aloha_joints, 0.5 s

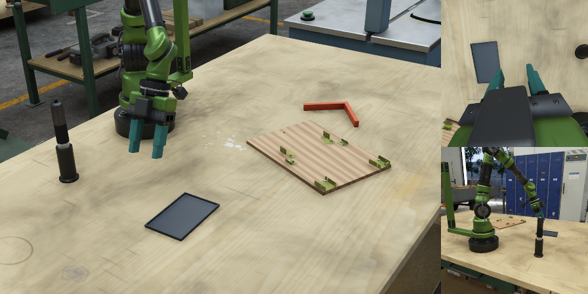R joints 45 6 9 128 -42 39 60, 259 -263 885, 6 -39 -92, -99 -16 0, 50. Camera 1064 -1059 1503, -53 70 -48, 80 59 -2
[0.779, 0.110, 0.157, 2.229, -0.736, 0.681, 1.048, 0.53]

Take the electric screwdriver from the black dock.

[0.722, 0.115, 0.050, 2.261, -1.015, 0.938, 1.662, 0.53]
